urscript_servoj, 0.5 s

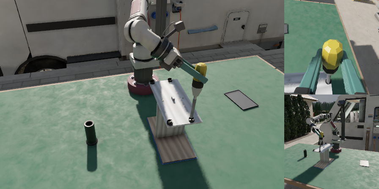R joints 18 32 72 27 97 40, 508 42 354, 28 77 -57, 96 -24 15, 33. Camera 1079 -308 745, -78 22 -58, 27 96 0
servoj([0.3181, 0.5575, 1.2482, 0.4657, 1.6930, 0.6991])
rq_move(151)

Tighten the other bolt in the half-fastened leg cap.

servoj([0.3187, 0.5568, 1.2471, 0.4654, 1.6946, 0.6987])
rq_move(255)
